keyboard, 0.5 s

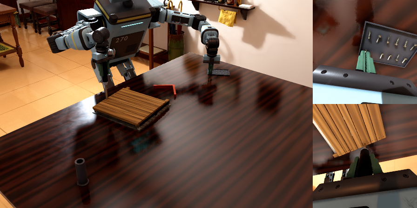R -283 714 1576, 0 100 -1, -67 -1 -74, 30. L 367 905 2004, 0 100 0, 99 0 -14, 2. Base. Camera 920, 0 50 87, 100 0 0

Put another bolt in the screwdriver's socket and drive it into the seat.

R> x30
